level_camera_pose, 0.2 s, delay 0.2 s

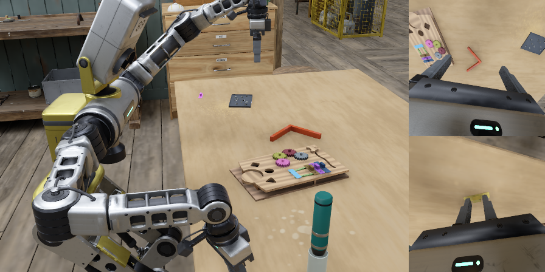R 45 669 698, 22 97 13, -51 0 86, 26. L 161 379 1411, 1 100 0, 8 0 100, 110. Base. Camera 691, -2 43 90, 100 4 0
R511667424522597513449500586026 L540595603501600500508500600110 B500500500

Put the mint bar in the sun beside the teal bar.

R511669425
